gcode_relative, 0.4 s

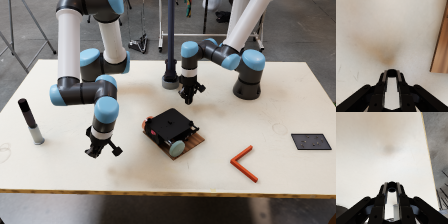R 597 -280 98, -17 -31 -94, 87 -50 1, 18. L 196 96 52, 4 4 -100, 71 -71 0, 19. Camera 1334 13 937, -76 -2 -65, -2 100 0

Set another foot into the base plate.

T1 G91 G1 X-24.1 Y83.5 Z17.9 A0.0 B0.0 C0.0 S0.4
T2 G91 G1 X9.0 Y9.7 Z0.3 A13.4 B-13.6 C-1.4 S0.0
